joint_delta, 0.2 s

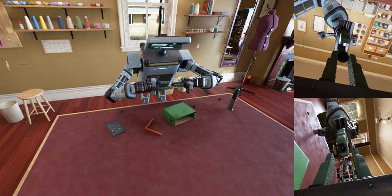R joints 68 42 -33 122 -62 45 -134, 439 -52 276, 3 100 -1, 1 0 100, 34. L joints 92 47 -65 119 -38 28 -65, 439 2 276, -3 -100 0, 100 -3 0, 20. Torso joints 356. Base. Camera 1260 -399 688, -84 20 -51, 23 97 0

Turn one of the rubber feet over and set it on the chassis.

R503497495500495497504500 L500500500500500500500497 B500500500
